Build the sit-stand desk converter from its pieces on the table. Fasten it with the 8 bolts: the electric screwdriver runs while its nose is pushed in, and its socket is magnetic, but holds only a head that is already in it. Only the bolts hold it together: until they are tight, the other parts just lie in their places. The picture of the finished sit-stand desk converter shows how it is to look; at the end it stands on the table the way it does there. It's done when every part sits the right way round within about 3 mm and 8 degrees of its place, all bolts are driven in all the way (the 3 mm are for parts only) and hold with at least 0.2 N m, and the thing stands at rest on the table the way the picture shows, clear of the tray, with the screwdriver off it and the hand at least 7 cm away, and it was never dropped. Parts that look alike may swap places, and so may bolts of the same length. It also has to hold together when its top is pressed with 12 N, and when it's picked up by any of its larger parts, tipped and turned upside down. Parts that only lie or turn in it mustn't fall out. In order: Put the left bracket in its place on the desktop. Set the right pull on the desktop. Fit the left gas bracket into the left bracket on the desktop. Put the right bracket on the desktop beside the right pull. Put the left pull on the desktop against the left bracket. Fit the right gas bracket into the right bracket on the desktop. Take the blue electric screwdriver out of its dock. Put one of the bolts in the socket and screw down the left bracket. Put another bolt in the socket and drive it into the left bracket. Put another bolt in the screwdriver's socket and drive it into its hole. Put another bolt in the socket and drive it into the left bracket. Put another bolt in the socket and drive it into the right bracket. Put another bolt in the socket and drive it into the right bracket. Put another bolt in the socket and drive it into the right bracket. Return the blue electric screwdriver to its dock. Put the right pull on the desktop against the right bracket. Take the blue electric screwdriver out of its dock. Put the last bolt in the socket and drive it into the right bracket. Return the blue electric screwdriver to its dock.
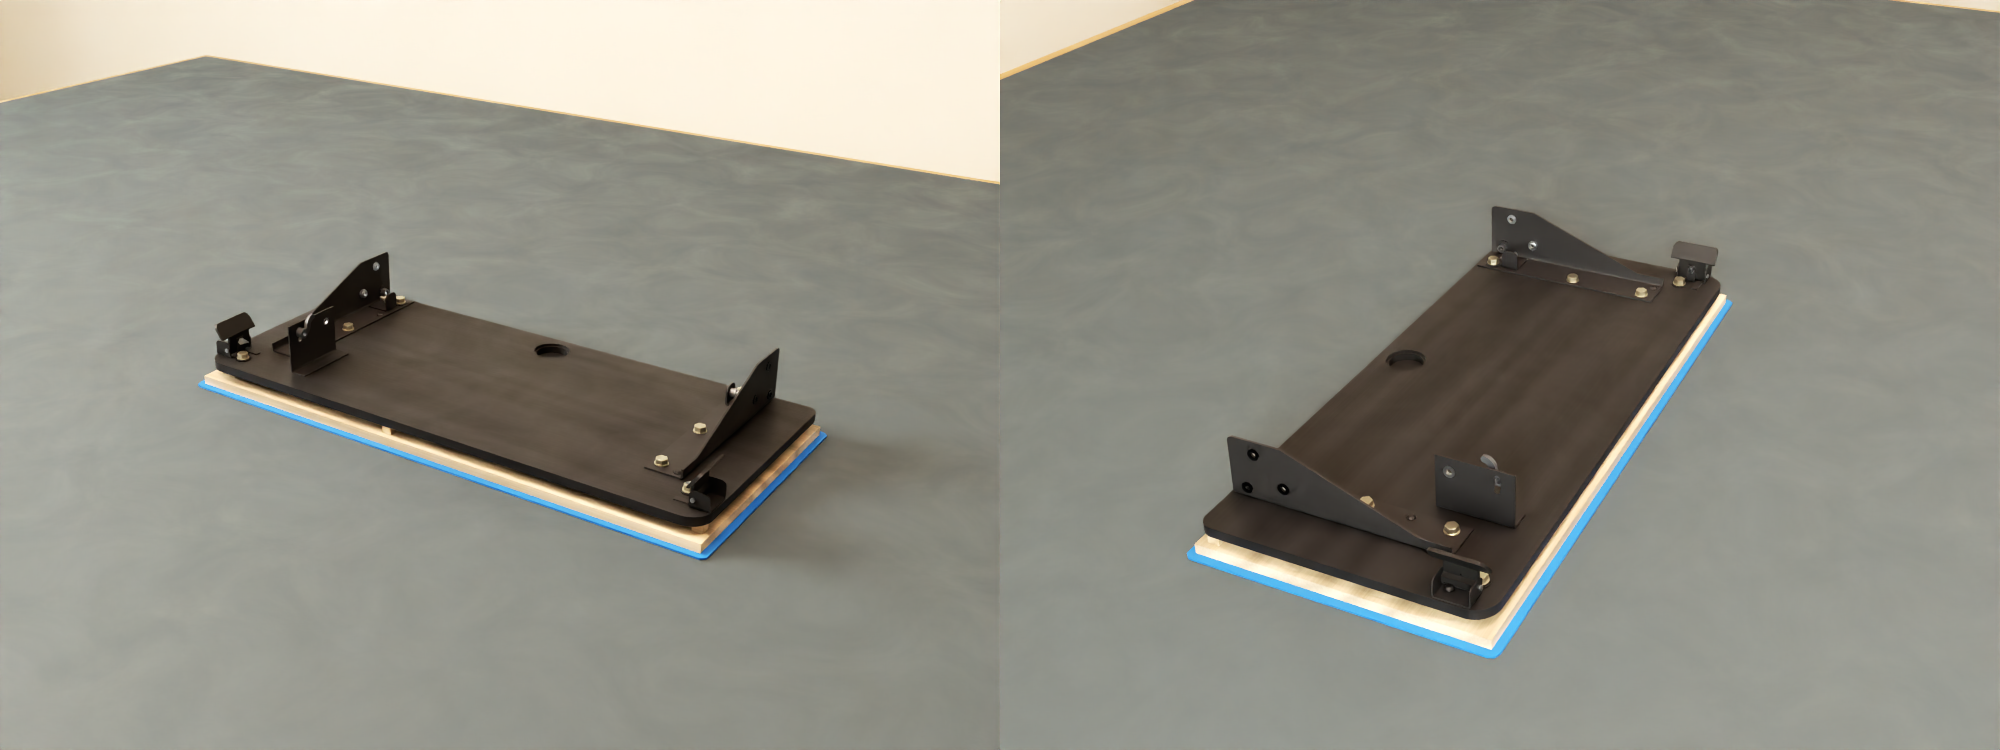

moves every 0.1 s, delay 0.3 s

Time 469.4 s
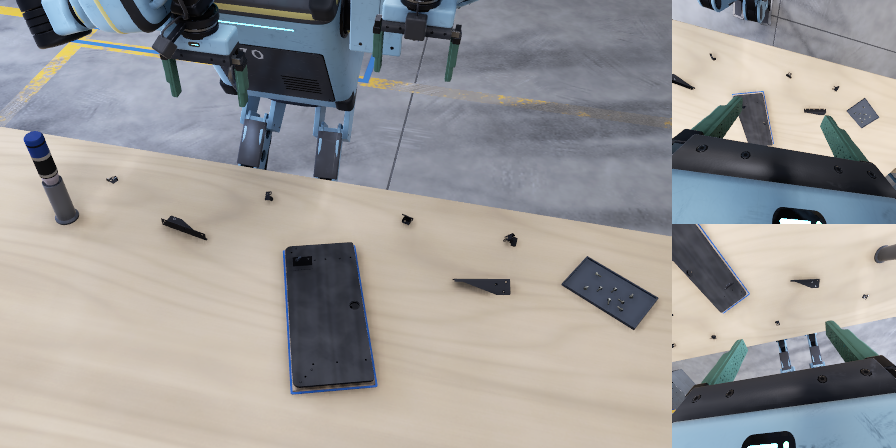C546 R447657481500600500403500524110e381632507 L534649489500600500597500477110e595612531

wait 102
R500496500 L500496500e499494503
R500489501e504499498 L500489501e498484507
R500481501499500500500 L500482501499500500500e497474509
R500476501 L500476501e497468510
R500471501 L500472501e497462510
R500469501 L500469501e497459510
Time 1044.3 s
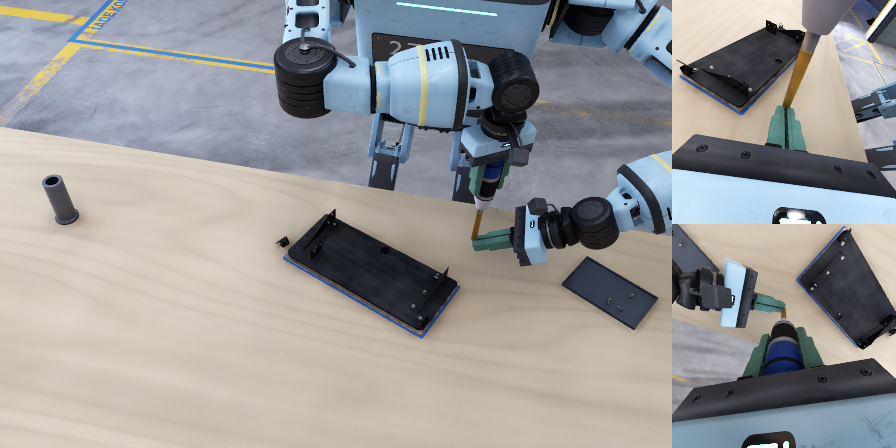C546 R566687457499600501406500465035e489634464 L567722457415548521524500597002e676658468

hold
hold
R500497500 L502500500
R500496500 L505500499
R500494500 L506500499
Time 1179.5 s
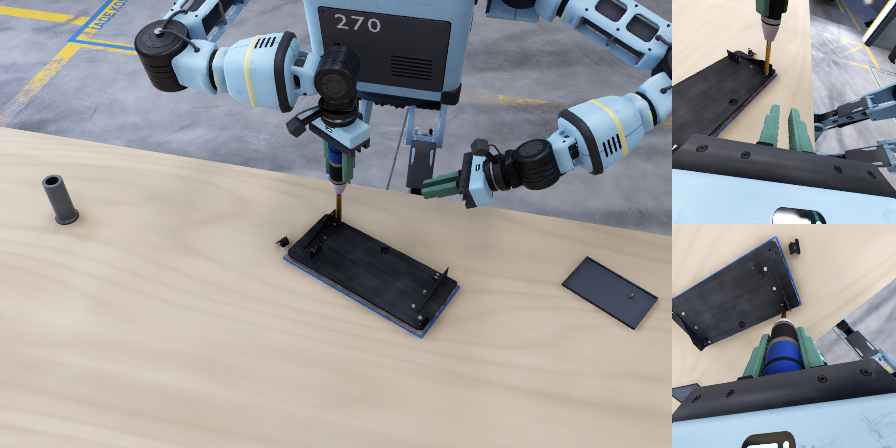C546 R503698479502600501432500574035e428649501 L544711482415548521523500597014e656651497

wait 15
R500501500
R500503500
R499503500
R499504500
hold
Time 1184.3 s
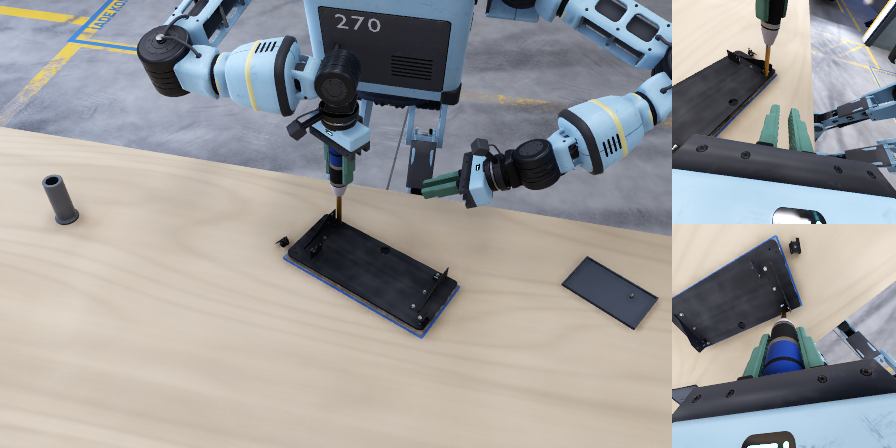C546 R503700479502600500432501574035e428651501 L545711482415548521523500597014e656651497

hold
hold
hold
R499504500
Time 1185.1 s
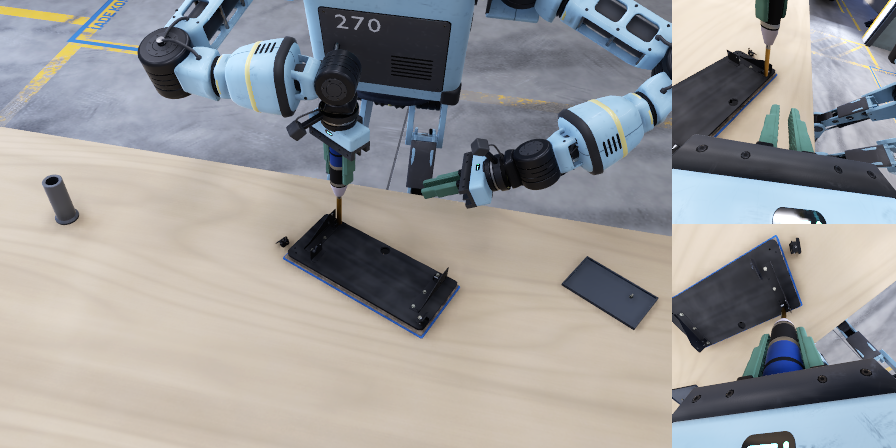C546 R503700479502600501432501574035e428652501 L545711482415548521523500597014e656651497

R499504501
hold
hold
hold
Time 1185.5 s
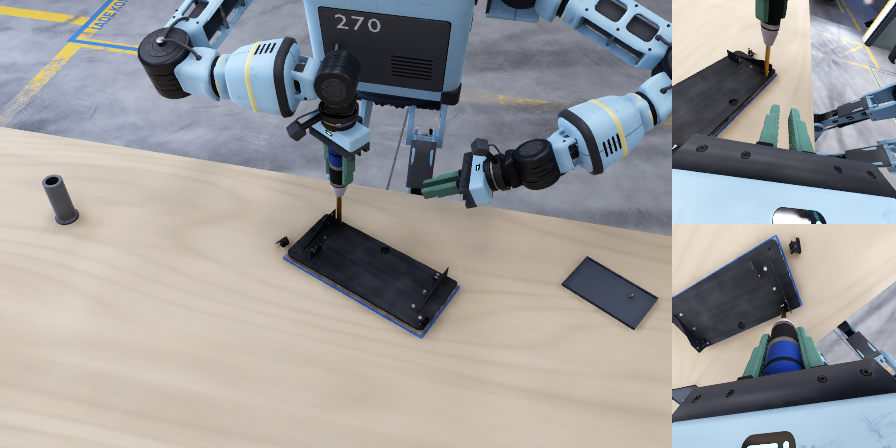C546 R503700479502600500432501574035e428652501 L545711482415548521523500597014e656651497

hold
hold
hold
hold
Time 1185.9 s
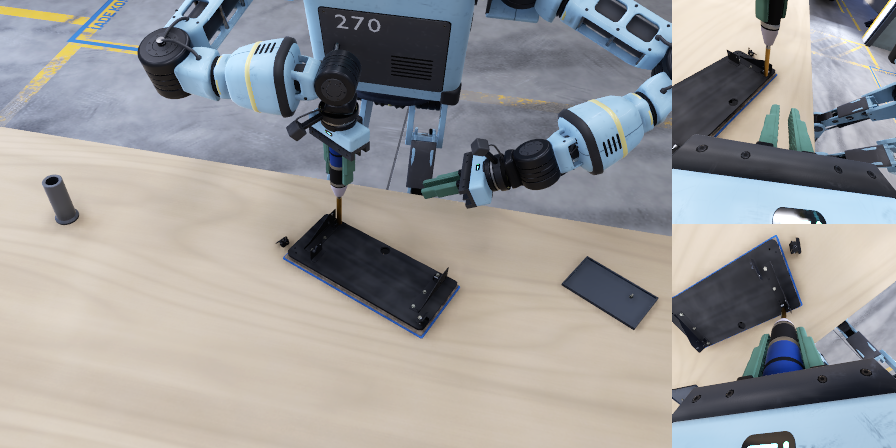C546 R503700479502600500432501574035e428652501 L545711482415548521523500597014e656651497

hold
hold
hold
hold
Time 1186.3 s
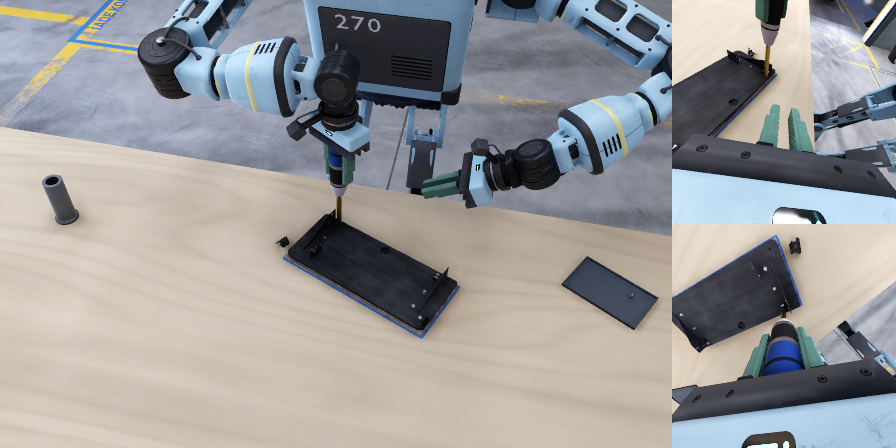C546 R503700479502600500432501574035e428652501 L545711482415548521523500597014e656651497

hold
hold
hold
hold
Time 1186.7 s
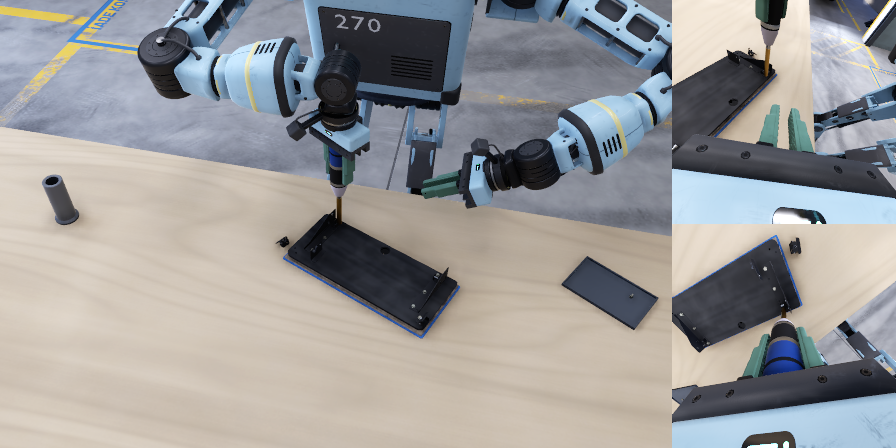C546 R503700479502600500432501574035e428652501 L545711482415548521523500597014e656651497

hold
hold
hold
hold
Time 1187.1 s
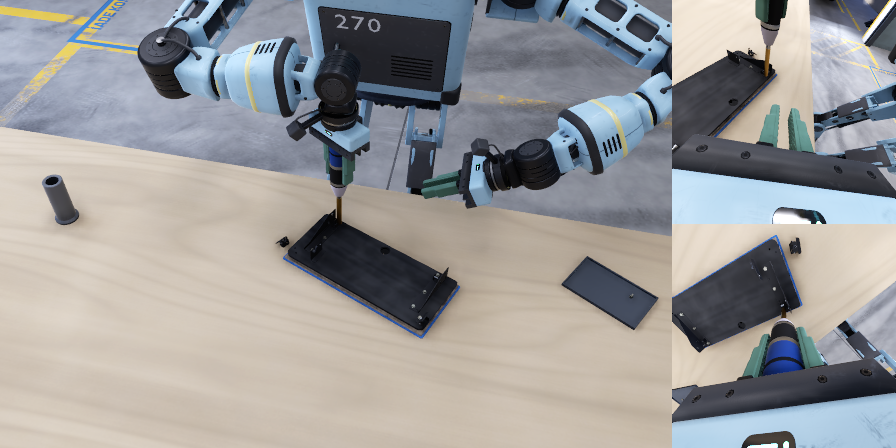C546 R503700479502600500432501574035e428652501 L545711482415548521523500597014e656651497

hold
hold
hold
hold
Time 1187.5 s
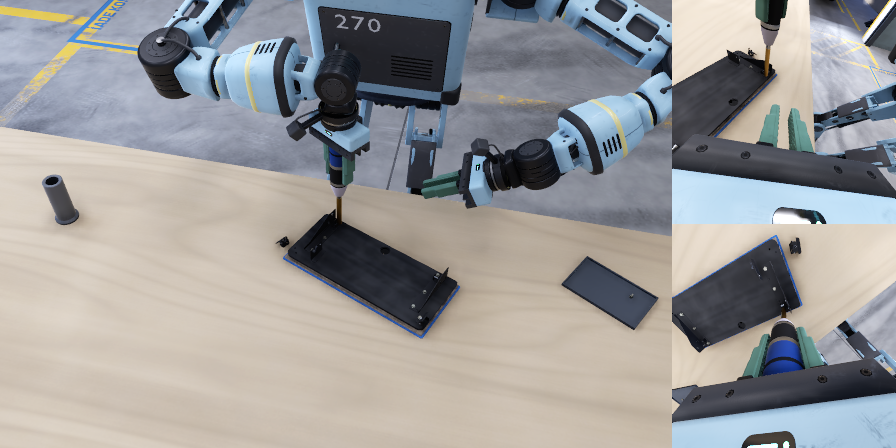C546 R503700479502600500432501574035e428652501 L545711482415548521523500597014e656651497

hold
R499502500
R499501500
hold
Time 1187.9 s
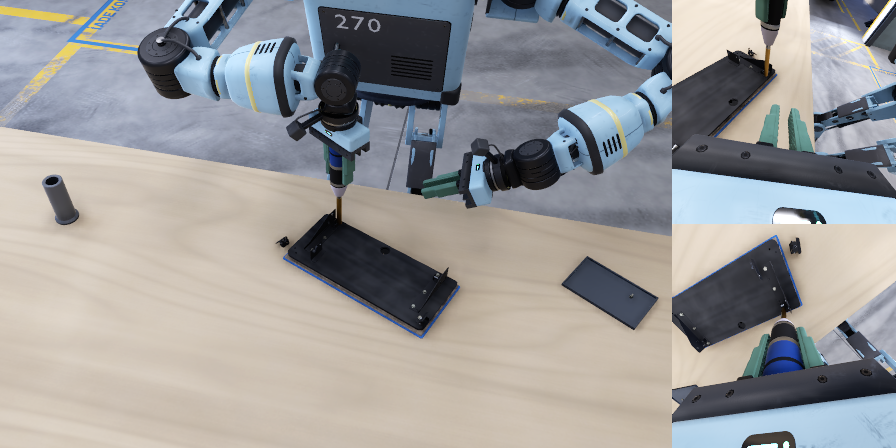C546 R503700479502600500432501574035e428652501 L545711482415548521523500597014e656651497

R500501501
hold
R499501501
R499501501
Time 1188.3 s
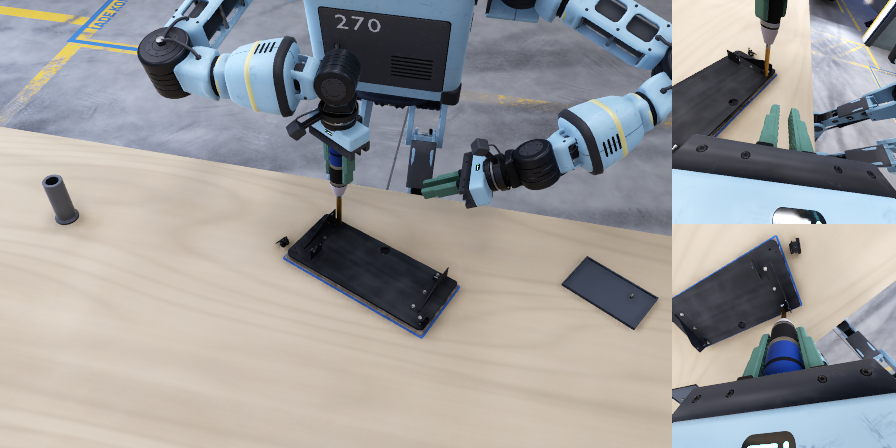C546 R503700479502600501432501574035e428652501 L545711482415548521523500597014e656651497

R499500500
hold
hold
hold
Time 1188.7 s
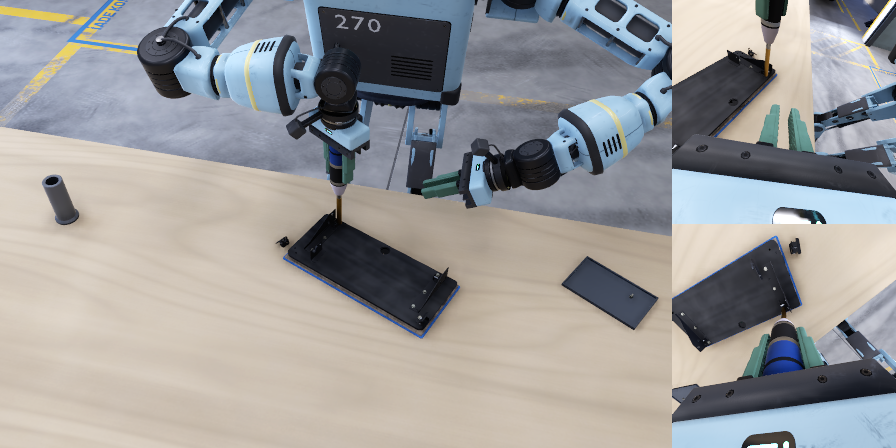C546 R503699479502600500432501574035e428652501 L545711482415548521523500597014e656651497

R500500501
hold
hold
hold
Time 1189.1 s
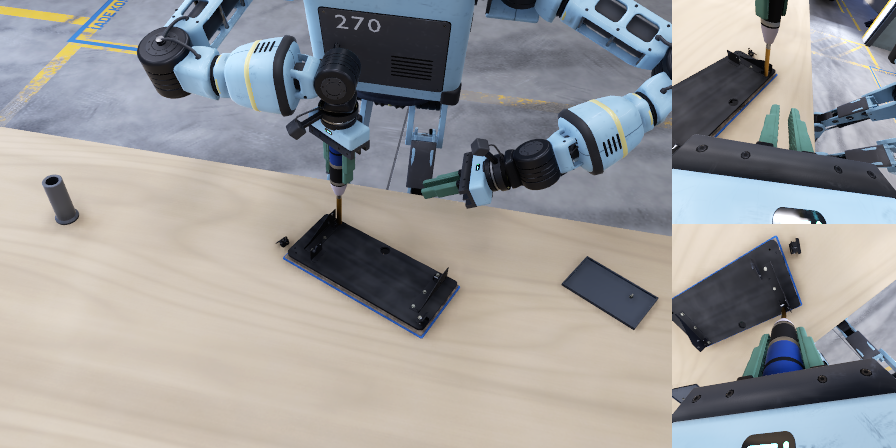C546 R503699479502600501432501574035e428652501 L545711482415548521523500597014e656651497

R499499500
hold
hold
hold
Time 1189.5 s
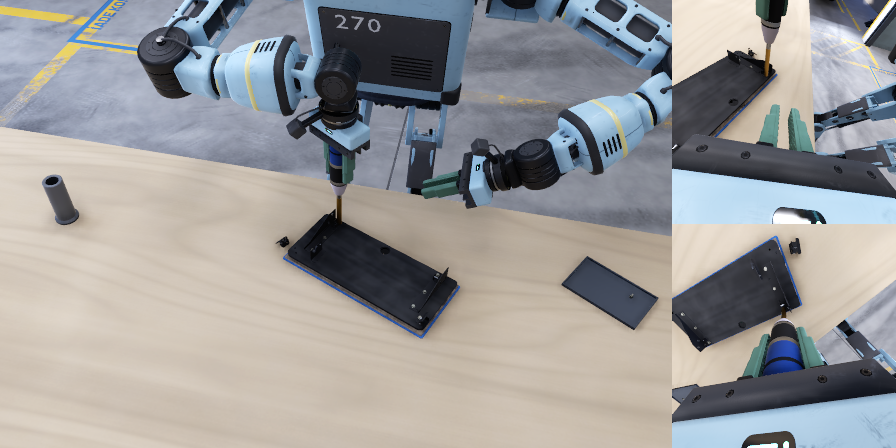C546 R503699479502600500432501574035e428652501 L545711482415548521523500597014e656651497

hold
hold
R500500501
R500502501
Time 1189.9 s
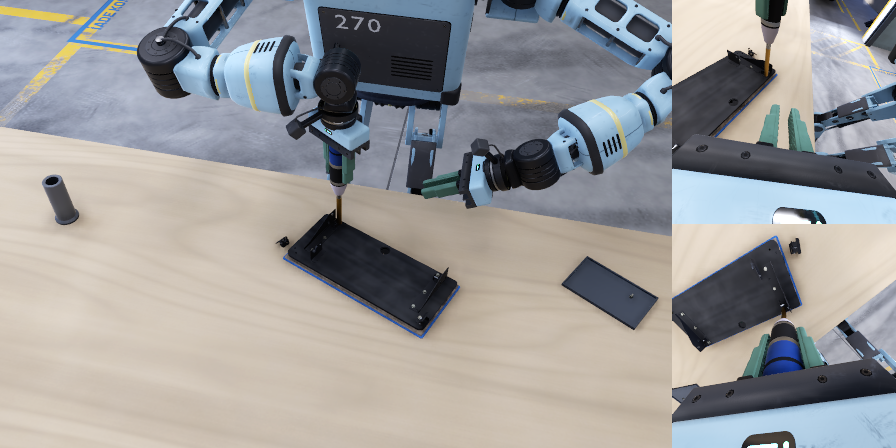C546 R503699479502600501432501574035e428652501 L545711482415548521523500597014e656651497

R500504501
R499505500
hold
hold
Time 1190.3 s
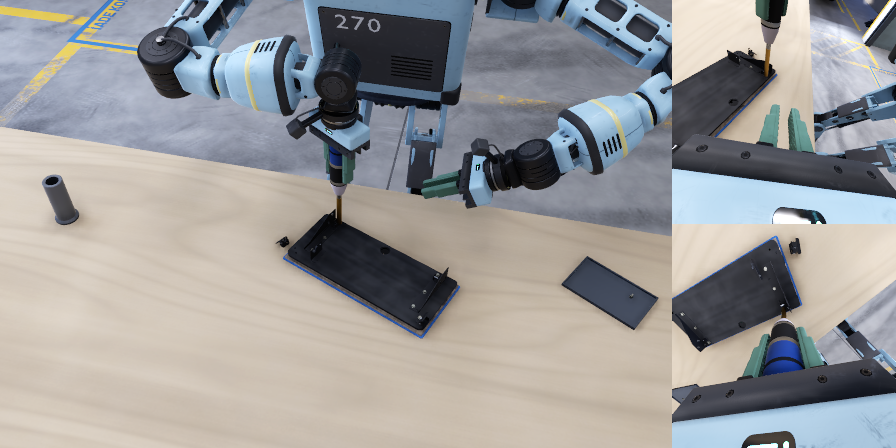C546 R503699479502600500432501574035e428652501 L545711482415548521523500597014e656651497

hold
R499504501
hold
hold
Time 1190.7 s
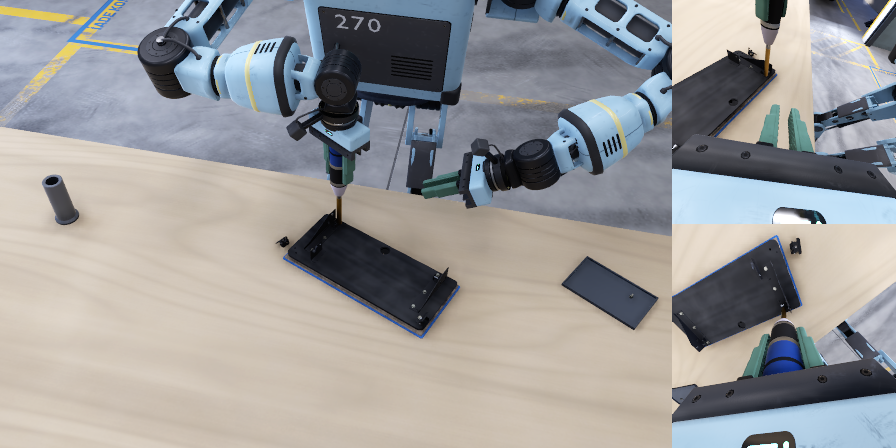C546 R503700479502600501432501573035e428652501 L545711482415548521523500597014e656651497

hold
R499504500
hold
hold
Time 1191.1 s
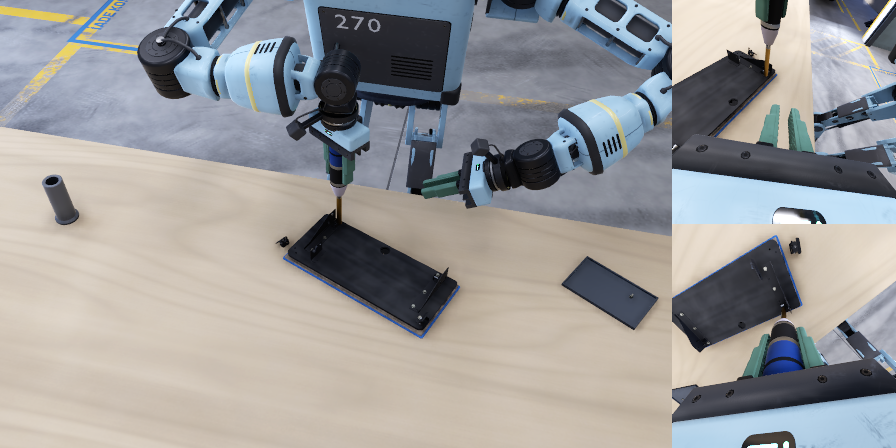C546 R503700479502600500432501574035e428652501 L545711482415548521523500597014e656651497

hold
hold
hold
hold
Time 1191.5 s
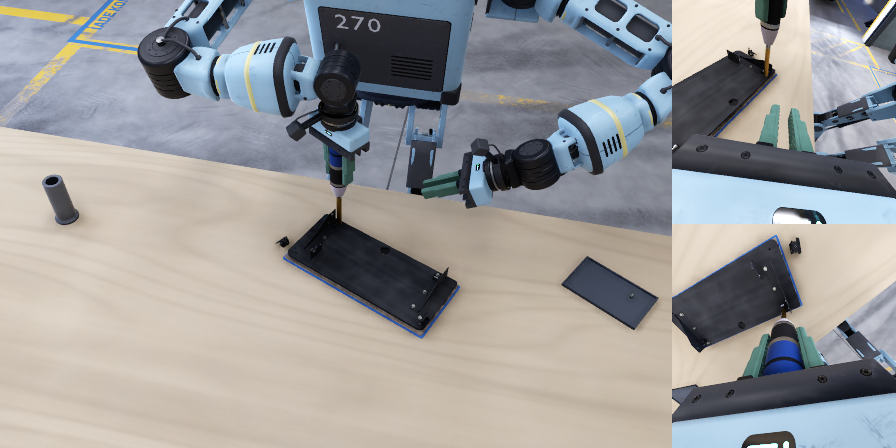C546 R503700479502600501432501574035e428652501 L545711482415548521523500597014e656651497

R499503501
R499502501
R499501501
R499500500
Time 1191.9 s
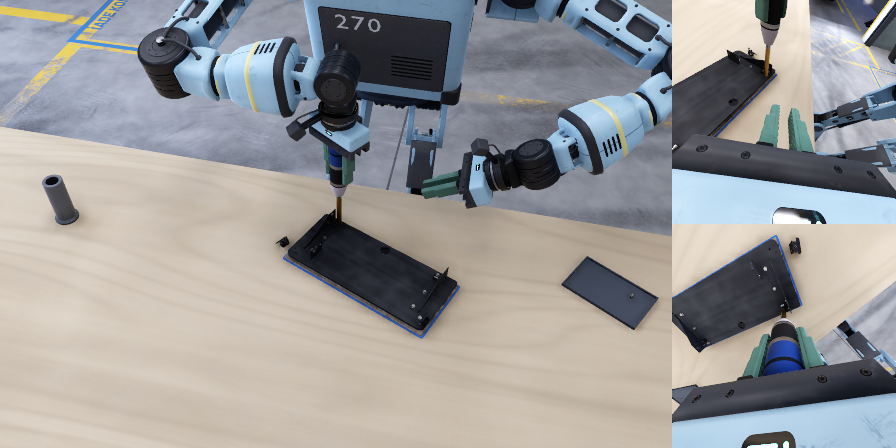C546 R503700479502600501432501574035e428652501 L545711482415548521523500597014e656651497

R500498500
R500497500
R500496500
R500494500
